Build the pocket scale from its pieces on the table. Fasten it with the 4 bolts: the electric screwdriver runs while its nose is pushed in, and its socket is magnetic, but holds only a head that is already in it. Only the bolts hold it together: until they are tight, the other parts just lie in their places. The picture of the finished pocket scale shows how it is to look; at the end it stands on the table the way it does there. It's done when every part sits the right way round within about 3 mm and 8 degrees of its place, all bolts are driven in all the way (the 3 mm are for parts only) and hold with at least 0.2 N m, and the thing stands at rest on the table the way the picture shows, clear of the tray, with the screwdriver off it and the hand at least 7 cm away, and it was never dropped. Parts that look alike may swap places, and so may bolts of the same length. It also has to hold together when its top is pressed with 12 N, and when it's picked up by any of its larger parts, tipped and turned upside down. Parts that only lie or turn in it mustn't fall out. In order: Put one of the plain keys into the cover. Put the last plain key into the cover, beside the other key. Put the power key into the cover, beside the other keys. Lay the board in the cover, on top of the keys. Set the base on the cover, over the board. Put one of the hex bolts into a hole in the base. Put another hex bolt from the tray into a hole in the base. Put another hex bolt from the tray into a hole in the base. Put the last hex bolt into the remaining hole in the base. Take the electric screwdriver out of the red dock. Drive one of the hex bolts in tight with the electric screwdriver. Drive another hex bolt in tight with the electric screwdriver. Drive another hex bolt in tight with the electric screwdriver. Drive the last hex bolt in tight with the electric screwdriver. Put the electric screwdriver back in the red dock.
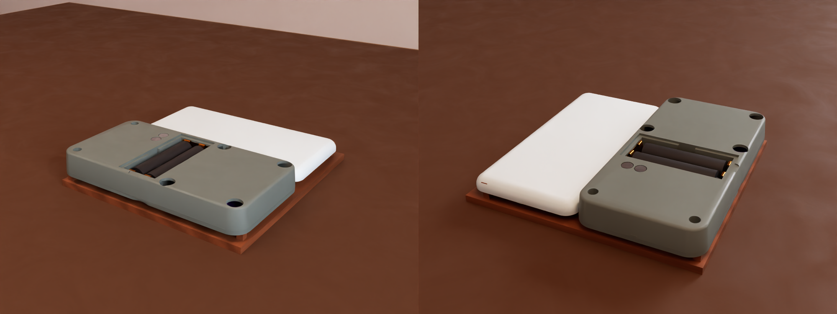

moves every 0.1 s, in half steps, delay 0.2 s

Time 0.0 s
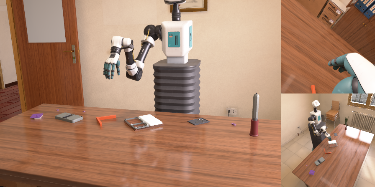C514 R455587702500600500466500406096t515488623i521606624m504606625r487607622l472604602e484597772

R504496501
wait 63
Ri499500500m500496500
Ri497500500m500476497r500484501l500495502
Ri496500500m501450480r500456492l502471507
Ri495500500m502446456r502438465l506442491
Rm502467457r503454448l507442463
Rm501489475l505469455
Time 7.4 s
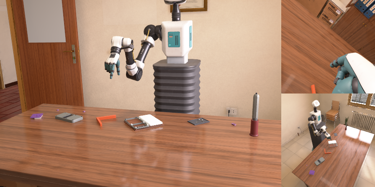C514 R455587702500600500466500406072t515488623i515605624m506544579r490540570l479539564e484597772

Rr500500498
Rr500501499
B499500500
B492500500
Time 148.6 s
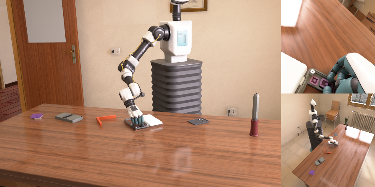C514 R492661668517598498538491408003t517533606i518559608m507544569r490541561l478540556e471587765

R502498500t500500499i500499500
Rt500499500i500501500
Rt500497501i500503500
Rt500496501i500504500
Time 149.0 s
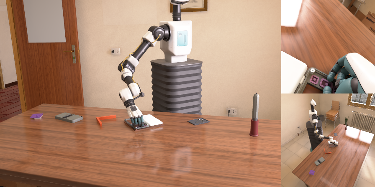C514 R492661668517598498538491408004t517533606i518559608m507544569r490541561l478540556e471587765

Rt500498500
Rt500500499i499502501
R502492500i499502501
R502488500
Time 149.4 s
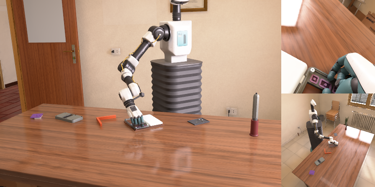C514 R492661668517598498538492408008t517529607i518561607m507544569r490541561l478540556e471587765

R502478500i499503500m500500501r500500501
R502468502i500501500m500500503r500500502l500500502
R502458502m500500504r500499503l501499502
R502452500r500499503l501499503
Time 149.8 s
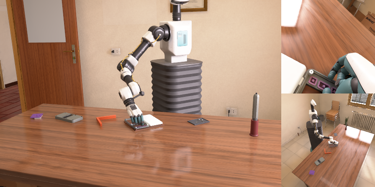C514 R492658668517598498538492408009t517530606i518564608m507544569r490541561l478540556e470586765

R502462500m499500502r500499503l500500502
Rm499500502
R502494502l500500501
Rm500500501
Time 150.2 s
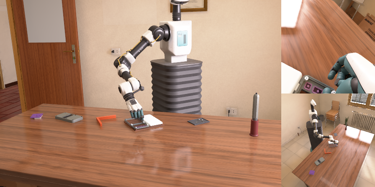C514 R492651668517598498538491408009t517530606i518564608m507544573r490540565l479539559e464580766

hold
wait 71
Rt501497506i499505507m500500506
Rt501485515i498518516m499503522
Rt500472518i503532516m498525543
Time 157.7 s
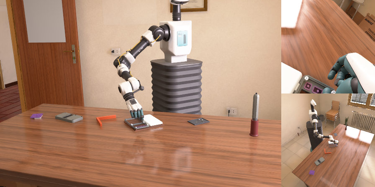C514 R491651668517598498538491408009t517530606i518564608m506544574r490540566l478539560e464579766

Rt499467511i505533508m500557543
Rt499474503i506518501m500558526
Rt498486499i504509499m502532506
Rt498494498m501514499
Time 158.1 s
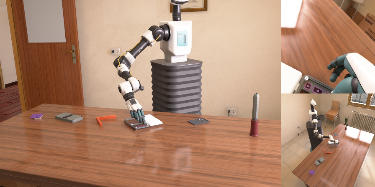C514 R491651668517598498538492408078t517498625i520600626m505582625r490540566l478539560e464579766

Ri501502499m501505499
hold
hold
hold
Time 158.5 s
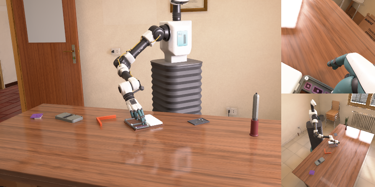C514 R491651668517598498538491408096t515488623i523603625m506606625r490540566l478539560e464579766

hold
Rt500506502i501500500m500496500
R496486501500506500500t500508502i501498500m500495500
R488474502500512502500m500495500
R477476503501522504500i500501499m500495500
R469486506501530504500i500503498m500495500
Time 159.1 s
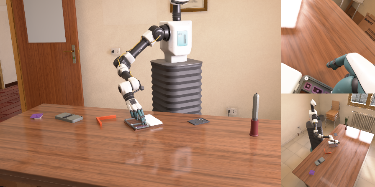C514 R491650668518598498536491407093t515492624i524599626m506603625r490540566l478539560e463578766

R463492505500536502500i500504498
R461492505499536504500t500498500i500507498m500499500
R463494505501536504500t500509502i500502499m500495500r500500499l500500498
R461494505501538504500t501523503i500494501m500488500r500500497l501500497
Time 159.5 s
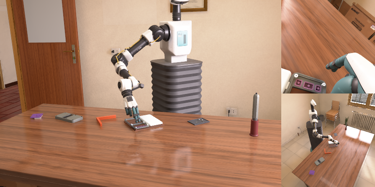C514 R485647668515599496521493402086t515496625i523595627m506598625r490540566l478539560e459574769

R461496503499538504500t501536500i499486502m500482499
R461496503502536502500t501530498i500489501m500485499r500500497l501501497
R459496505502538502500t501516496i500495499m500494499r500500497
R459494503501536504500t499481498i501504496m500504501r500500502l500500502
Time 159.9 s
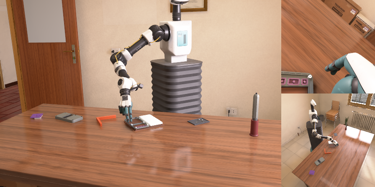C514 R476646669510599492491493401053t515517628i523586629m506585625r490540563l479539557e458573772

R461494505503536505500t499464499i501517497m500518501r500501504l500499503
R461494505504538503500i501515497
R461494503502538502500i501512498r500500502l500500502
R461496503502536502500
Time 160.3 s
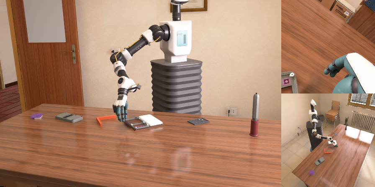C514 R466646669506599492465495407056t515514625i523584627m506586625r490540564l479539558e457573772

R461496503504536503500
R461494503504536503500
R459494503504536503500
R459492503504536503500
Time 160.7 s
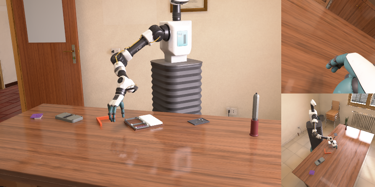C514 R458645670503600493441496419084t515497624i524596626m506596625r490540566l479539559e459574771

R461494505504536503500
R461494505504538503500
R461496503504536503500
R462494501504536503500
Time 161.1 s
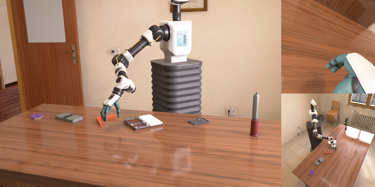C514 R449645671500600495422497438084t515497624i524596626m506596625r490540566l479539560e461577768

R465494503504532501500
R471494504504526501500
R477494503504522501500
R484496502502518502500
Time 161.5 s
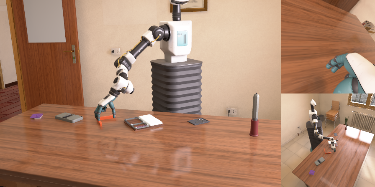C514 R440644671499600498408498460084t515497624i524596626m506596625r490540566l479539560e466580763

R492496503502510502500
hold
R500496500500502500500
R500496500
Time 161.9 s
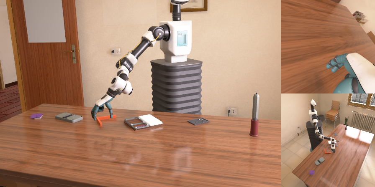C514 R436644671498600500404498472084t515497624i524596626m506596625r490540566l479539560e469581759

hold
hold
hold
B498498499
B496496499
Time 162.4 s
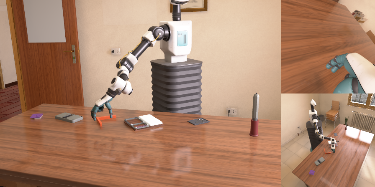C514 R436644671498600500404498473084t515497624i524596626m506596625r490540566l479539560e469581759

B494493498
B491490497
B488487496
B486485495
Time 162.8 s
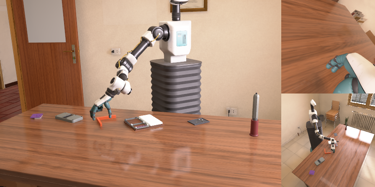C514 R433644672498600500404498473084t515497624i524596626m506596625r490540566l479539560e467582760

B484482494
B482480493
B480478492
B477476492
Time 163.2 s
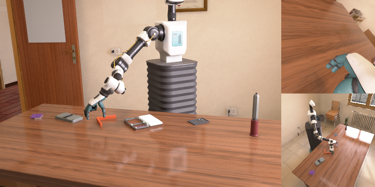C514 R425644676498600500403498474084t515497624i524596626m506596625r490540566l479539560e458582764

B476475492
B475473491
B474472490
B472471490
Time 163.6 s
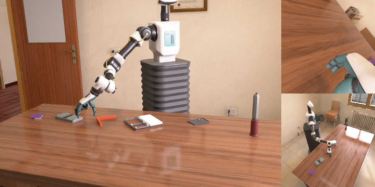C514 R407644685498600500403498477084t515497624i524596626m506596625r490540566l479539560e444582772

B471469490
B471468490
B470468489
B469467489
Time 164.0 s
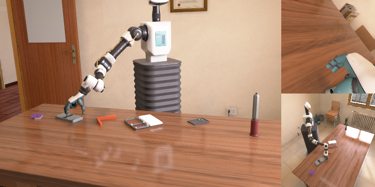C514 R387644696498600500402498480084t515497624i524596626m506596625r490540566l479539560e426581781

B469467489
B470468489
B471469489
B472469490
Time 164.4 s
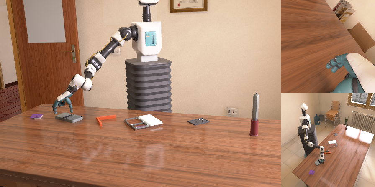C514 R365644709498600500401498483084t515497624i524596626m506596625r490540566l479539560e407581793

B472470490
B473472490
B474472491
B476473492
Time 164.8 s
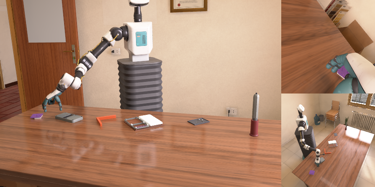C514 R345644722498600500401498486084t515497624i524596626m506596625r490540566l479539560e390581804

B477476492
B479478492
B481480493
B483481494
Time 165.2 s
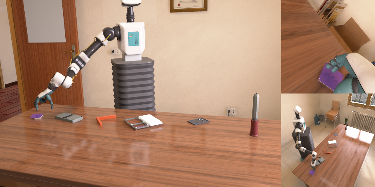C514 R328644733498600500401498489084t515497624i524596626m506596625r490540566l479539560e375581815

B485484495
B488487495
B490489496
B493491497
